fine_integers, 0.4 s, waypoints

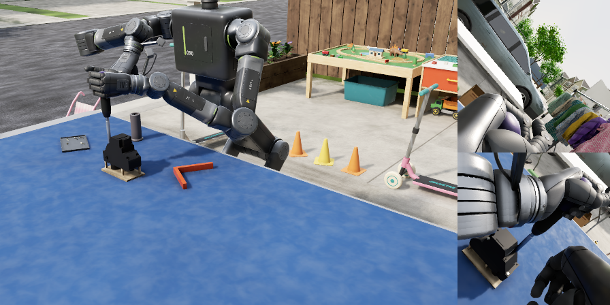R 423 8 981, 0 0 -100, 96 26 0, 0, tips 18 36 107, 19 57 108, 6 43 74, -10 41 66, -21 39 60. L 583 15 1078, 45 -89 10, -88 -46 -12, 0, tips 36 -63 103, 19 -36 70, 5 -34 69, -9 -31 65, -22 -31 60. Base. Camera 1397 1328 1423, -69 -62 -38, -66 75 0
42317,764,98054,-19054,-24957,-14,0,1786,3644,10651,1859,5687,10815,623,4314,7414,-1001,4062,6572,-2145,3892,5968,58346,1474,107785,14167,-10009,16972,0,3575,-6350,10281,1950,-3587,6957,547,-3438,6915,-909,-3073,6469,-2210,-3122,6000,0,0,0

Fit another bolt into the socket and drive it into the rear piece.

42379,799,98055,-19054,-24960,1,0,1739,3711,10649,1852,5703,10814,637,4302,7389,-1002,4068,6552,-2102,3973,5910,58653,1454,112547,14114,-9908,16987,0,3479,-6560,10225,2144,-4576,5484,557,-4534,6210,-1087,-4079,5478,-2110,-4022,4800,-2,8,-2
